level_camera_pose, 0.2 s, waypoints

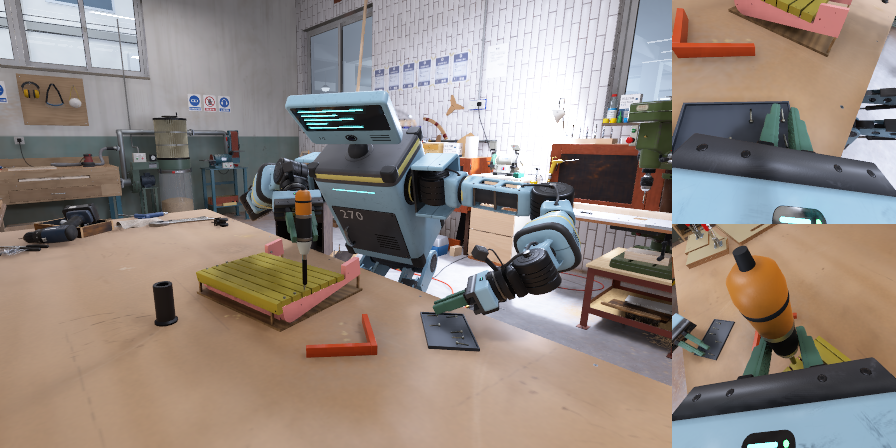R -70 203 802, 22 57 -80, -96 0 -26, 35. L 229 362 784, -80 51 32, 38 0 93, 13. Base. Camera 1153, 0 22 98, 100 0 0
R483551450522557420404500474035 L557591446420551532538500593013 B500500500

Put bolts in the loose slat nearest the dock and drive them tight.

R482551451522556420404500474000 L557590446
